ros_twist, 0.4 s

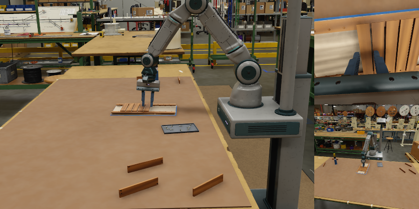R 522 -113 35, 8 -1 -100, 99 -9 8, 30. Base. Camera 481 1630 547, 0 -96 -28, -100 1 -2

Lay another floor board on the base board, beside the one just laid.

twist: {linear: {x: 0.005, y: -0.005, z: 0.085}, angular: {x: 0.02, y: 0.03, z: -0.83}}
gripper: {position: 0.030}
cmd_vel: {linear: {x: 0.000, y: 0.000}, angular: {z: 0.000}}
